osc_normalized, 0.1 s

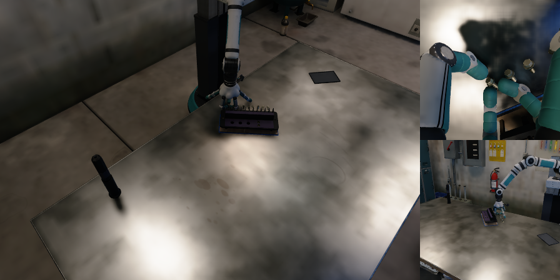R 444 -493 1, -3 3 -100, 64 -77 -4, 20, tips 0 -18 132, 110 -35 132, 11 15 133, -11 15 133, -114 -37 128. Base. Camera 1110 -1314 973, -45 46 -76, 72 69 -1

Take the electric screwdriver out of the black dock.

[0.000, 0.000, 0.000, 0.000, 0.000, 0.000, 0.74, 0.000, 0.000, 0.000, 0.000, 0.000, 0.000, 0.000, 0.000, 0.000, 0.000, 0.000, 0.000, 0.000, 0.000, 0.000, 0.000, 0.000, 0.000]
